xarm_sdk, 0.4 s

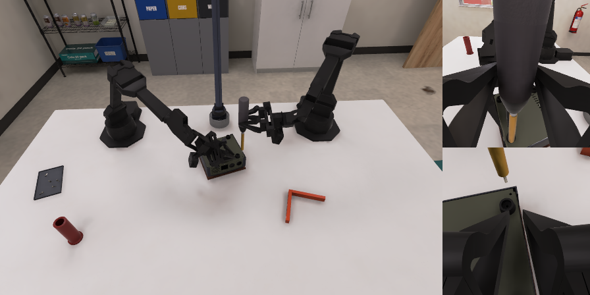R 322 44 95, -18 71 -68, 98 20 -5, 14. L 302 81 254, -6 -99 -13, -100 6 -1, 35. Camera 974 6 810, -70 0 -71, 2 100 -2
right.set_servo_cartesian([321.6, 43.6, 95.1, -175.5, -46.7, 98.0])
right.set_gripper_position(180)
left.set_servo_cartesian([302.4, 81.4, 254.1, -175.9, -82.3, -97.4])
left.set_gripper_position(445)

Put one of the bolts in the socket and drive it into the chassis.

right.set_servo_cartesian([313.5, 46.6, 91.6, -179.5, -43.5, 100.6])
right.set_gripper_position(175)
left.set_servo_cartesian([303.4, 81.6, 244.9, -177.6, -82.4, -96.0])
left.set_gripper_position(316)
